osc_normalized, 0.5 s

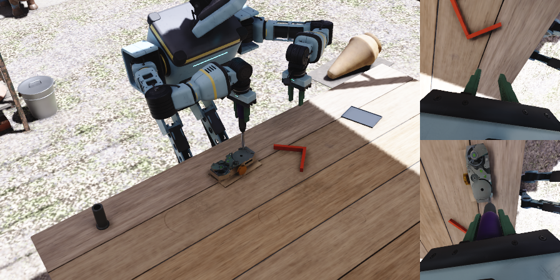R 439 -48 199, 0 -1 -100, -99 -17 0, 36. L 472 198 182, 0 0 -100, -99 -16 0, 39. Base. Camera 1668 -934 1288, -68 40 -62, 56 82 -8

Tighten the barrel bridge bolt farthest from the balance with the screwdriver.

[0.000, 0.004, -0.035, 0.000, 0.000, 0.000, 0.52, 0.000, 0.000, 0.000, 0.000, 0.000, 0.000, 0.29, 0.000, 0.000, 0.000]
